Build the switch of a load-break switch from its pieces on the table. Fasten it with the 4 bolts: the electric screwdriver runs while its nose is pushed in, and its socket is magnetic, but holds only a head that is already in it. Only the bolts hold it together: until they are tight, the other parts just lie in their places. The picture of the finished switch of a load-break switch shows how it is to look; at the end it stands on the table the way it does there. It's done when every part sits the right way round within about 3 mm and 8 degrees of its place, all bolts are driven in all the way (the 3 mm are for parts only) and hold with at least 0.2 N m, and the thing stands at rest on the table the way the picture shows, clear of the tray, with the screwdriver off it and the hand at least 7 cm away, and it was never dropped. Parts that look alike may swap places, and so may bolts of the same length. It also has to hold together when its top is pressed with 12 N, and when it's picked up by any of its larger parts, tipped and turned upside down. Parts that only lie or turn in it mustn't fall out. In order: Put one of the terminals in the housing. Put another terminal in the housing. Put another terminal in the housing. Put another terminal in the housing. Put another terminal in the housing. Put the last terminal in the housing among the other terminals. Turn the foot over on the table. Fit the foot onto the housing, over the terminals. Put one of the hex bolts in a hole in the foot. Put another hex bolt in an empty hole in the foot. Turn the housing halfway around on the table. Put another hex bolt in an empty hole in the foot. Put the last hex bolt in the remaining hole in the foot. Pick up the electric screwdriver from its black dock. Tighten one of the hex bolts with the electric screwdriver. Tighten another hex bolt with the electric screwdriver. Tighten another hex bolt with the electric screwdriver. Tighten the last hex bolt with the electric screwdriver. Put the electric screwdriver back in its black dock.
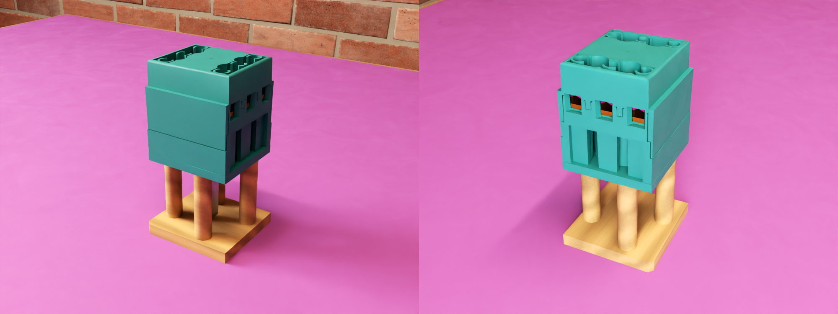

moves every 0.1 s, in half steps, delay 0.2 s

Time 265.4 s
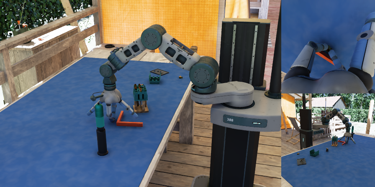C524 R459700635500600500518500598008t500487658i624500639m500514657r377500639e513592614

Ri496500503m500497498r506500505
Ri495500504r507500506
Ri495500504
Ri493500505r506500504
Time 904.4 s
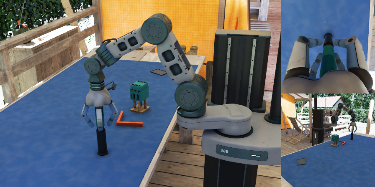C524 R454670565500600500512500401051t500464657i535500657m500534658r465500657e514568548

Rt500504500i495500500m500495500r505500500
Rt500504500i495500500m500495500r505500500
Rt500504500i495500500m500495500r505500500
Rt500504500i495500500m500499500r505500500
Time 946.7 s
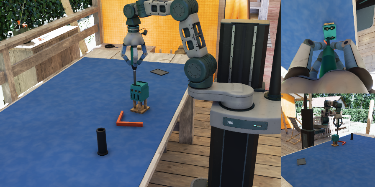C524 R489637665499600500513500401027t500480656i522500656m500527657r476500657e546564621

R498514499
R498514499
hold
R500514500
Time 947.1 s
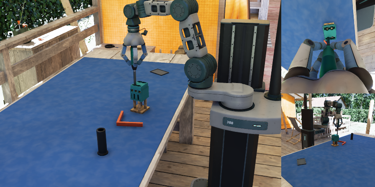C524 R489637665499600500513500401027t500480656i522500656m500527657r476500657e546564621

R500516500
hold
hold
hold
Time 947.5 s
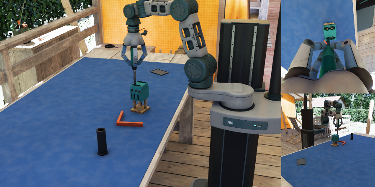C524 R489637665499600500513500401027t500480656i522500656m500527657r476500657e546564621

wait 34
R500512500
R500504500
R500496500
R500490500
R500486500
R500482500
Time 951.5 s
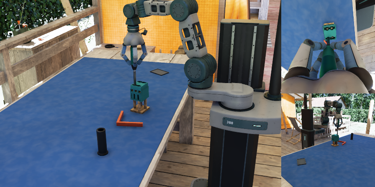C524 R489636665500600500513500401027t500480656i522500656m500527657r476500657e546564621

R501474498
R501476498
R500474500
R502468501
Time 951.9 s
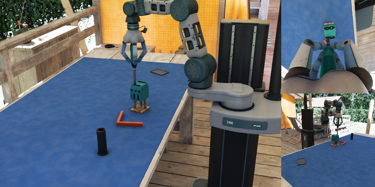C524 R489633665500600500513500401027t500480656i522500656m500527657r476500657e546564621

R503468499
hold
R500494500
hold
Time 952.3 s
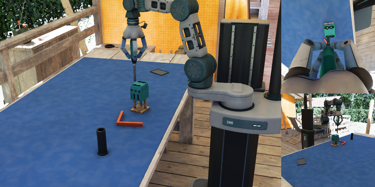C524 R489627665500600500513500401027t500480656i522500656m500527657r476500657e547563621

hold
hold
B501500500
B507500500
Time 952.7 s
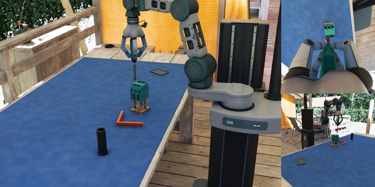C524 R489627665500600500513500401027t500480656i522500656m500527657r476500657e547563621

B519500500
B533500501
B545500501
R499498494 B554500501
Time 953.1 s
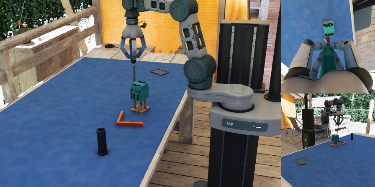C524 R488627660500600500513500401027t500480656i522500656m500527657r476500657e545563618

B559500501
B561500502
B559500502
B555500501
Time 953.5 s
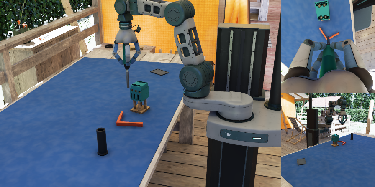C524 R480627636500600500513500401027t500480656i522500656m500527657r476500657e539563596

B547500501
B535500501
B522500500
R503498507
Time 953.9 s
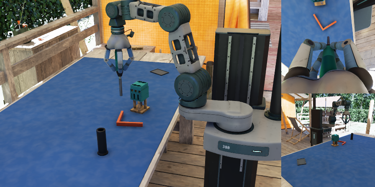C524 R473627614500600500513500401027t500480656i522500656m500527657r476500657e532563573

hold
hold
hold
hold
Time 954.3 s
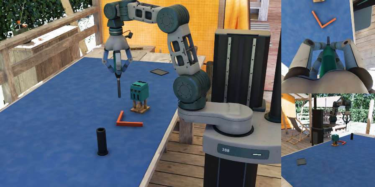C524 R472627612500600500513500401027t500480656i522500656m500527657r476500657e530563568

hold
hold
hold
hold
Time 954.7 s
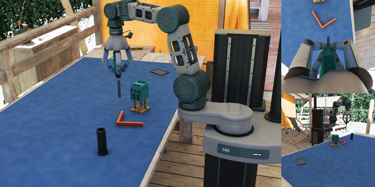C524 R472627612500600500513500401027t500480656i522500656m500527657r476500657e530563568

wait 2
R499498497
R496498485
R488498468
R476498443
R467500424
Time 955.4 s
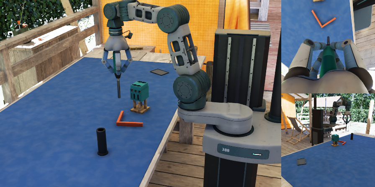C524 R472627610500600500513500401027t500480656i522500656m500527657r476500657e530563568

R464502411
R467502406
R471508408
R473516414
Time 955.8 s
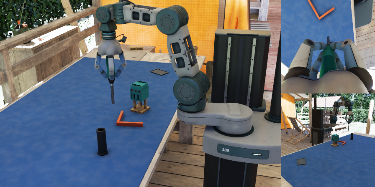C524 R465628594500600500513500401027t500480656i522500656m500527657r476500657e529563561

R476524421
R475530426
R477530434
R480528443i461500472
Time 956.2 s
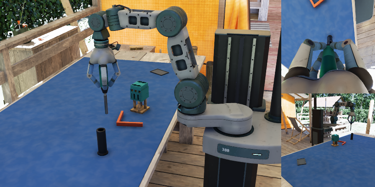C524 R460632576500600500513500401027t500480656i522500656m500527657r476500657e528563552

R483520457
R488512468
R492504483
hold
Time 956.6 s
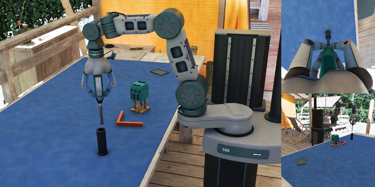C524 R456637566500600500513500401027t500480656i522500656m500527657r476500657e525563548

hold
hold
hold
hold
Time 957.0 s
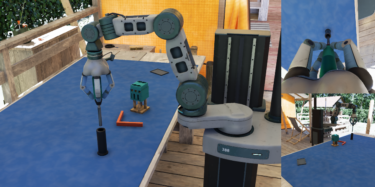C524 R455638564500600500513500401027t500480656i522500656m500527657r476500657e524564547

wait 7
R500500500
R501504503
R502508504
R503508507
R501508506
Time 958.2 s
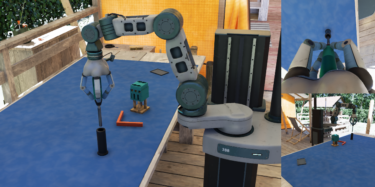C524 R455639565500600500513500401027t500480656i522500656m500527657r476500657e524564547

R499510502
R500510500
R501510498
R500508500
